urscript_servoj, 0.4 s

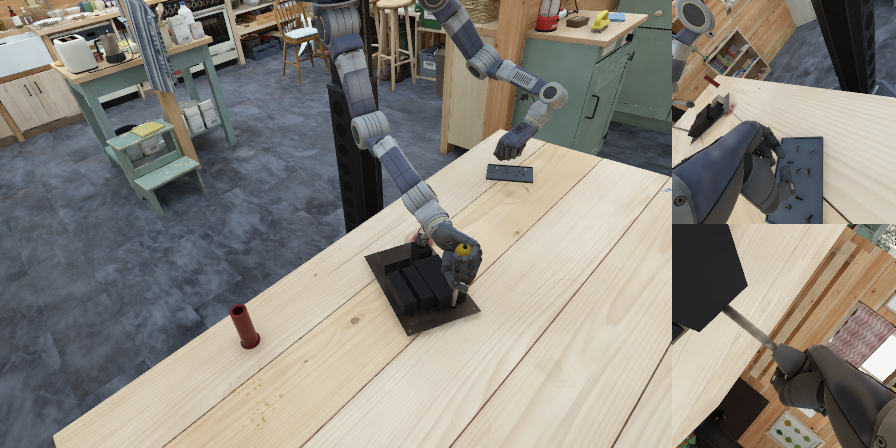R joints 20 37 4 39 32 0 -127, 705 -496 922, 49 -86 -17, 84 52 -18, 0, tips 36 65 102, 20 37 72, 5 34 71, -9 29 66, -21 29 66. L joints 38 39 -62 57 69 -91 -109, 440 176 810, 0 1 -100, 46 89 1, 3, tips 18 -34 106, 18 -61 108, 6 -43 74, -10 -40 66, -21 -39 60. Torso joints 676. Base. Camera 1006 -995 1562, -63 46 -62, 66 74 -12
servoj([0.3430, 0.6442, 0.0737, 0.6873, 0.5546, 0.0080, -2.2136]) # right
rq_move(255) # right
set_thumb([0.036, 0.065, 0.102]) # right
set_index([0.020, 0.037, 0.072]) # right
set_middle([0.005, 0.034, 0.071]) # right
set_ring([-0.009, 0.029, 0.066]) # right
set_little([-0.021, 0.029, 0.066]) # right
servoj([0.6663, 0.6733, -1.0819, 1.0004, 1.1991, -1.5919, -1.9055]) # left
rq_move(247) # left
set_thumb([0.018, -0.034, 0.106]) # left
set_index([0.018, -0.061, 0.108]) # left
set_middle([0.006, -0.043, 0.074]) # left
set_ring([-0.010, -0.040, 0.066]) # left
set_little([-0.021, -0.039, 0.060]) # left
set_torso([0.676])
set_base([0.000, 0.000, 0.0000])

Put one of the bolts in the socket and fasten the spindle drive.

servoj([0.3640, 0.6736, 0.0340, 0.6371, 0.5664, 0.0107, -2.1960]) # right
set_thumb([0.034, 0.069, 0.099]) # right
set_index([0.020, 0.042, 0.051]) # right
set_middle([0.005, 0.044, 0.058]) # right
set_ring([-0.011, 0.043, 0.058]) # right
set_little([-0.022, 0.038, 0.045]) # right
servoj([0.6628, 0.6751, -1.0809, 0.9958, 1.2006, -1.5910, -1.9064]) # left
rq_move(245) # left
set_index([0.018, -0.060, 0.108]) # left
set_middle([0.006, -0.043, 0.073]) # left
set_base([0.000, 0.000, -0.0001])
